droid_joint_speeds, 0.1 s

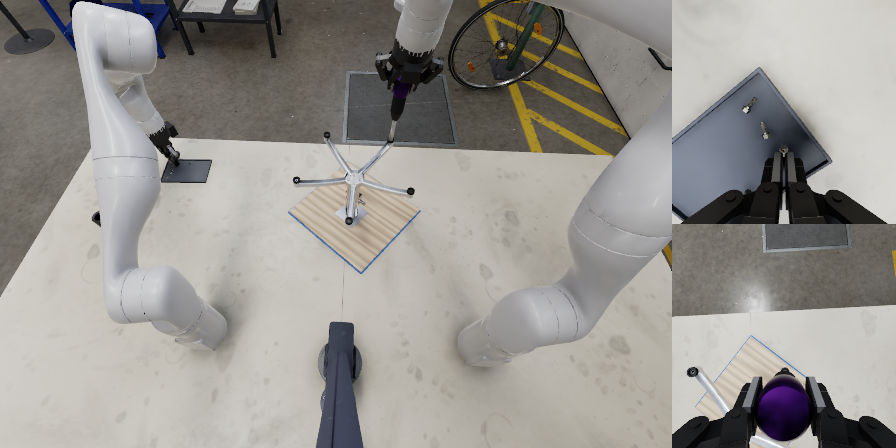R joints 11 17 -30 81 24 68 133, 532 -108 1132, 38 -1 -92, -5 -100 -1, 36. L joints -9 56 32 78 -32 55 -97, 582 575 788, 0 0 -100, 57 82 0, 2. Camera -93 4 1570, 51 3 -86, 6 -100 0

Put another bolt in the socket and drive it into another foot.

[0.00, 0.00, 0.00, 0.00, 0.00, 0.00, 0.00, 0.69, 0.00, 0.00, 0.00, 0.00, 0.00, 0.00, 0.00, 1.00]
